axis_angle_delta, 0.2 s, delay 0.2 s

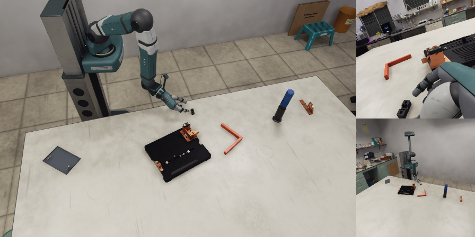R 496 -274 38, 86 7 -50, 8 -100 0, 30, tips 15 15 125, 16 78 126, 6 43 74. Base. Camera 395 -1209 1047, 4 64 -76, 100 -6 0

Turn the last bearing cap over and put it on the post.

position: 1.8 -0.8 0.0; rotation: -0.10 -0.99 -0.03 0.8; gripper: 3.0; thumb: 0.0 0.0 0.0; index: 0.0 0.0 0.0; middle: 0.0 0.0 0.0
base: 0.0 0.0 0.0
